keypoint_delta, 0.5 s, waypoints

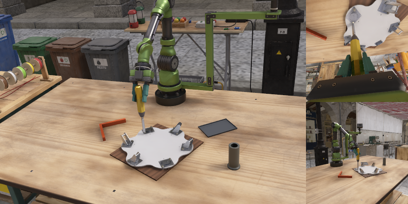R -117 590 1195, -18 81 -55, 95 0 -31, 34. Camera 783, -5 45 89, 100 10 0

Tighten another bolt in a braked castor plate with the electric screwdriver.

R498501498531500489467500509
